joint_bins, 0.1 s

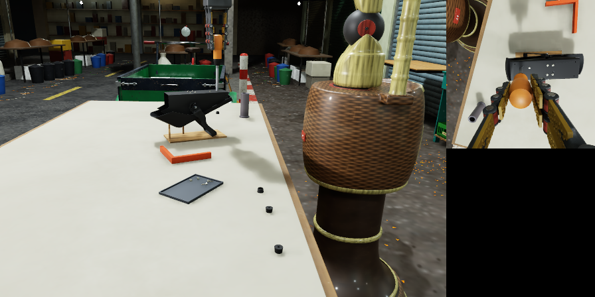R joints 9 0 23 100 0 57 57, 521 -79 343, -1 0 -100, 91 41 -1, 36. Torso joints 232. Base. Camera 461 1291 400, 2 -95 -31, -100 -3 1

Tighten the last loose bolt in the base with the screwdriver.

128 128 128 128 128 128 128 38 128 128 128 128
